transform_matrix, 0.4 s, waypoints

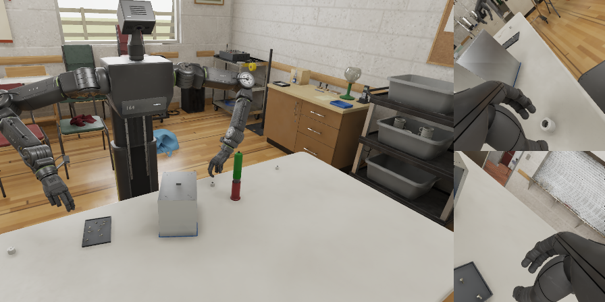R 388 -368 154, 19 16 -97, 96 16 22, 26, tips 12 20 105, 20 59 105, 6 59 105, -8 34 56, -18 33 50. L 298 267 66, 0 0 -100, -19 98 0, 38, tips 12 -14 104, 20 -64 105, 5 -65 105, -8 -33 55, -18 -33 50. Base. Camera 1346 -381 791, -75 50 -44, 53 84 5
right matrix: -0.189 0.963 0.194 0.388 0.974 0.159 0.159 -0.368 0.122 0.219 -0.968 0.154; gripper: 0.026; thumb: 0.012 0.020 0.105; index: 0.020 0.059 0.105; middle: 0.006 0.059 0.105; ring: -0.008 0.034 0.056; little: -0.018 0.033 0.050
left matrix: -0.983 -0.185 -0.003 0.298 -0.185 0.983 -0.002 0.267 0.004 -0.001 -1.000 0.066; gripper: 0.038; thumb: 0.012 -0.014 0.104; index: 0.020 -0.064 0.105; middle: 0.005 -0.065 0.105; ring: -0.008 -0.033 0.055; little: -0.018 -0.033 0.050
base: 0.000 0.000 0.000

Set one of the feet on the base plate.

right matrix: -0.016 1.000 0.019 0.366 1.000 0.016 0.015 -0.464 0.015 0.019 -1.000 0.146
left matrix: -0.983 -0.186 0.000 0.301 -0.186 0.983 -0.003 0.248 0.000 -0.003 -1.000 0.045; thumb: 0.013 -0.014 0.104; ring: -0.008 -0.034 0.056
